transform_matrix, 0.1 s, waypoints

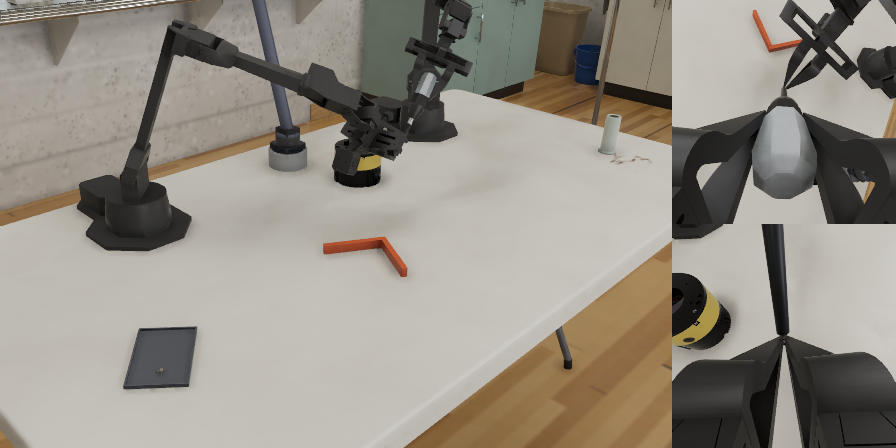R 365 -20 132, -2 67 -74, 100 4 0, 2. L 358 81 253, 4 -58 -81, -81 -50 32, 33. Camera 1310 -1138 703, -63 63 -45, 70 71 2
right matrix: -0.030 0.999 -0.021 0.365 0.743 0.036 0.669 -0.020 0.669 0.005 -0.743 0.132; gripper: 0.002
left matrix: 0.586 -0.809 0.041 0.358 -0.643 -0.496 -0.584 0.081 0.493 0.316 -0.811 0.253; gripper: 0.033

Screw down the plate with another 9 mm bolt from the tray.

right matrix: -0.026 0.999 -0.023 0.365 0.744 0.035 0.667 -0.020 0.667 0.000 -0.745 0.132; gripper: 0.001
left matrix: 0.558 -0.829 0.042 0.358 -0.660 -0.473 -0.584 0.082 0.504 0.298 -0.811 0.253; gripper: 0.029
